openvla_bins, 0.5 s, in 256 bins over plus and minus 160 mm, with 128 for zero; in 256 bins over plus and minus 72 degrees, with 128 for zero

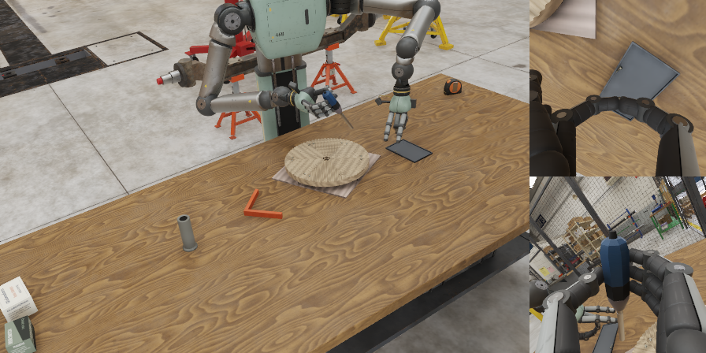R 224 -258 1790, 68 18 -71, -49 83 -26, 25, tips 0 -23 145, 23 19 146, 0 19 146, -23 19 146. L 505 -163 1943, 6 92 39, 52 -36 77, 0, tips 0 9 129, 23 -92 138, 0 -5 131, -23 -92 138. Base. Camera 1801, -11 -84 -53

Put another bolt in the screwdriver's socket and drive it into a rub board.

128 128 128 128 128 128 20 128 128 128 128 128 128 128 128 128 128 128 128 98 126 121 114 184 172 0 128 128 128 128 128 128 128 128 128 128 128 128 128 128 128
